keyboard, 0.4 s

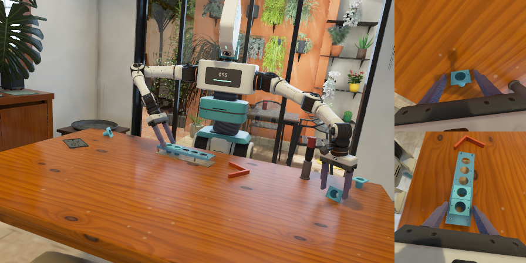R -114 441 1502, 50 83 -26, -46 0 -89, 76. L 605 460 1099, 13 99 9, -56 0 83, 84. Base. Camera 500, 2 23 97, 100 -10 0

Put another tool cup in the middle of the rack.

L> f1 x6
